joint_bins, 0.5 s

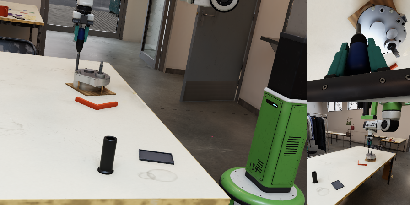R joints 25 89 104 62 84 77 7, 770 -507 233, 1 1 -100, -100 6 -1, 34. Torso joints 499. Base. Camera 1125 1524 553, -34 -90 -27, -94 31 17

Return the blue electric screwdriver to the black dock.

125 143 120 133 119 142 127 0 128 128 128 128
